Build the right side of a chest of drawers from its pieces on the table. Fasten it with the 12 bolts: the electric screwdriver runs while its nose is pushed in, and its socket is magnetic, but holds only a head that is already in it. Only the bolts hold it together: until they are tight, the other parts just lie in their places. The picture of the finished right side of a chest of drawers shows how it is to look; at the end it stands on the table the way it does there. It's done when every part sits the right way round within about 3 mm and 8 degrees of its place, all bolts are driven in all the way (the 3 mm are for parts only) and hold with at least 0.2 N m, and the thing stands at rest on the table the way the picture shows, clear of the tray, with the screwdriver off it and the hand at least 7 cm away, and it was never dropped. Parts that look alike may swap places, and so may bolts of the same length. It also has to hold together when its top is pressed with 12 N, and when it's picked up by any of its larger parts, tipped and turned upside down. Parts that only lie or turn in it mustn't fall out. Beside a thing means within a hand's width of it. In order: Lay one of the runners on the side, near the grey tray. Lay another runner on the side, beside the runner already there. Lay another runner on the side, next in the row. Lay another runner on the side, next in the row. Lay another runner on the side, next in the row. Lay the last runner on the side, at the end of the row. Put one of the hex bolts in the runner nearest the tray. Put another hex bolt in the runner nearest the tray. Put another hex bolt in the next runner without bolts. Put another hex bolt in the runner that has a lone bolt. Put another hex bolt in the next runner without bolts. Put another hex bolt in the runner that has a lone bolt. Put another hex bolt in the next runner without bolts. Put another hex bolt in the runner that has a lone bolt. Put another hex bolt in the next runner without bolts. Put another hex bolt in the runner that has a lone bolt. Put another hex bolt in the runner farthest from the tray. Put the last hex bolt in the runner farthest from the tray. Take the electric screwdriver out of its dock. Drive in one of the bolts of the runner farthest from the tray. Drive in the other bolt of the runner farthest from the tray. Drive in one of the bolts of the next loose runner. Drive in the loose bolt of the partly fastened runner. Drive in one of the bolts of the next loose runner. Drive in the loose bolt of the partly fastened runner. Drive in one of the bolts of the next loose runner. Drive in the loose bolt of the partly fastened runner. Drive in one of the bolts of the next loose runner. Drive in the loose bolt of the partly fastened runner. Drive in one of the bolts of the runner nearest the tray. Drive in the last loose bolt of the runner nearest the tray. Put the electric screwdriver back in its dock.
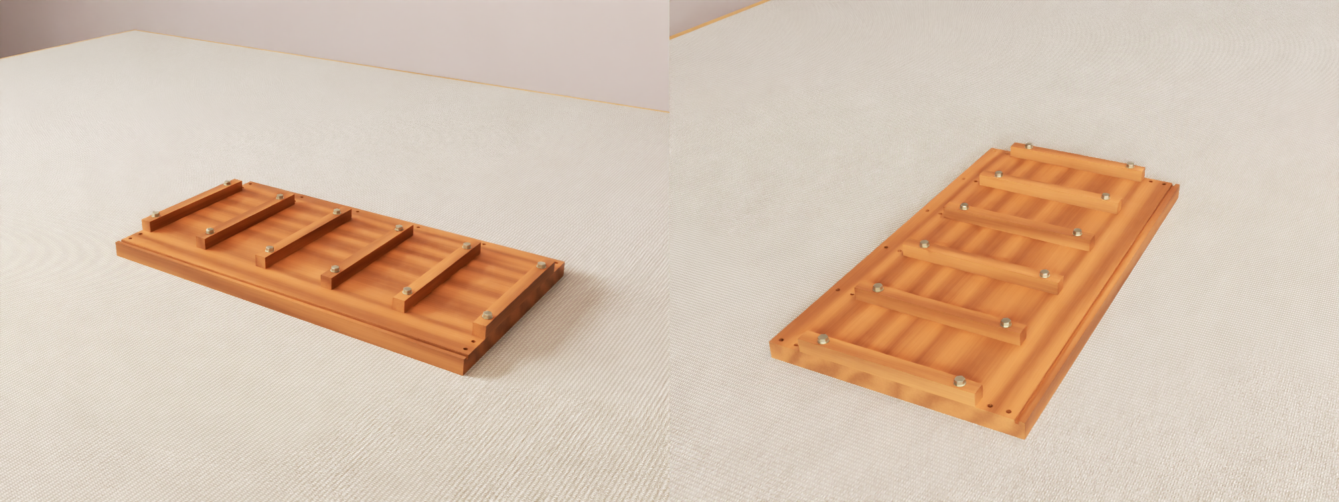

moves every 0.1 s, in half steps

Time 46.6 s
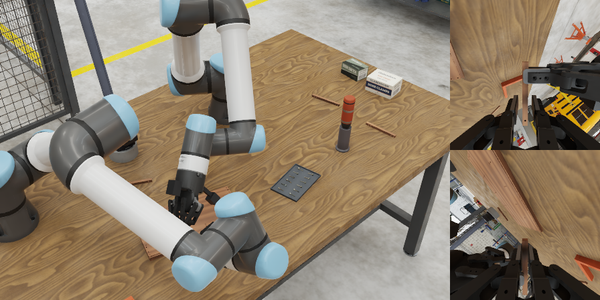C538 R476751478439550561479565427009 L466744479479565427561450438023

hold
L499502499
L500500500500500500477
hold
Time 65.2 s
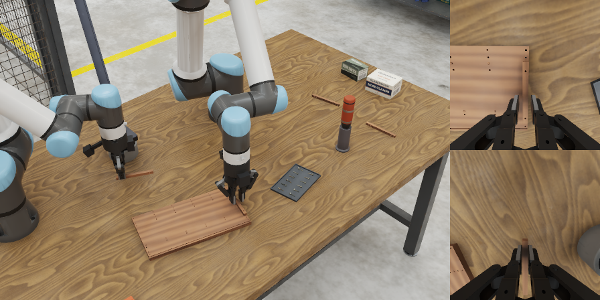C538 R416765565500600500478500598009 L504770539500600502591499542020

R557434486 L504444470513480504500
R571442483 L506438460524468507500
R579450481 L507438453532458510505
R585458478500498500500 L506444455534454511500
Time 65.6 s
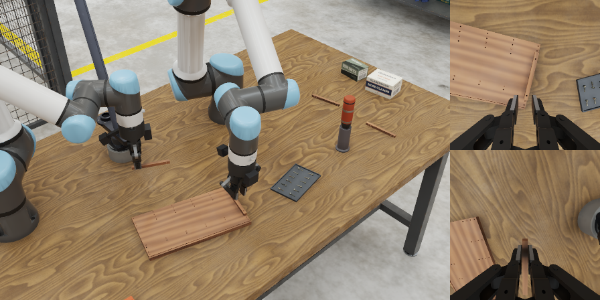C538 R430754562499600499478501598009 L506758531494599515580496560023

R589462476496494501500 L507454459535452513500
R588470478486484500500 L509462469537452512500
R585474478476472501500 L509466477537452512500
R582478478469464503500 L509468483535452513500
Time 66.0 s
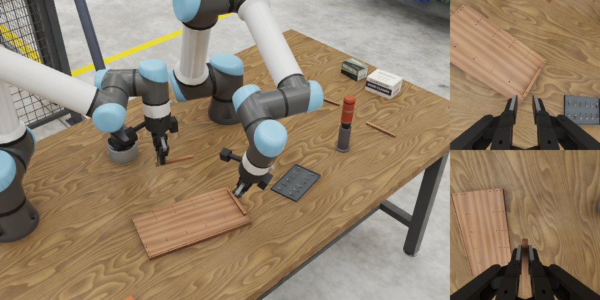C538 R451746556498599487463512592009 L507748524474589537551480584025

R578482476465460501500 L509472489535452513503
R574482478465458501500 L507476496535452513500
R571482478465456501500 L507478504537452514503
R567484473462456501500 L504482513537452514500
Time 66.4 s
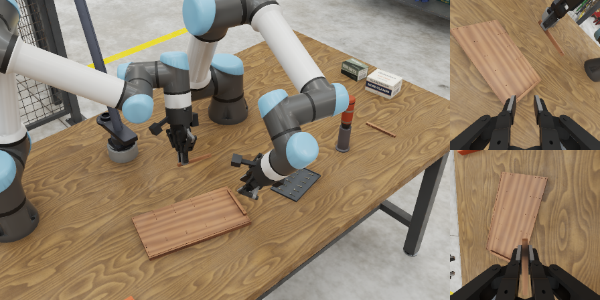C538 R467742551504593462436531570009 L509743524452575545522461589030

R561488471462458501500 L503486520535452513500
R565490466463458503500 L503490528535450513500
R567492465465460501500 L498494538535452513500
R562496464472466500500 L496500547535452513500
